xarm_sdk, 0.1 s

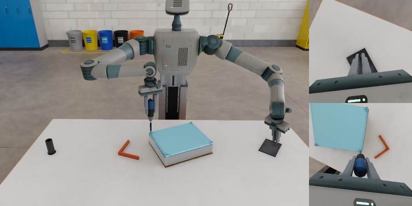R 460 -171 229, -1 -1 -100, 38 -93 0, 37. L 489 598 39, -17 27 -95, 85 52 -1, 10. Base. Camera 1648 -142 896, -89 0 -46, 0 100 -1
right.set_servo_cartesian([459.8, -170.7, 228.8, 179.8, 0.7, 22.3])
right.set_gripper_position(247)
left.set_servo_cartesian([488.6, 598.2, 39.3, -179.5, -18.7, 121.1])
left.set_gripper_position(66)
base.move(0.0, 0.0, 0.0)

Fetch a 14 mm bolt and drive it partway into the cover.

right.set_servo_cartesian([458.8, -169.8, 230.1, 179.8, 0.7, 22.3])
right.set_gripper_position(4)
left.set_servo_cartesian([488.7, 598.3, 39.1, -179.6, -18.7, 121.1])
base.move(0.0, -0.1, 0.0)
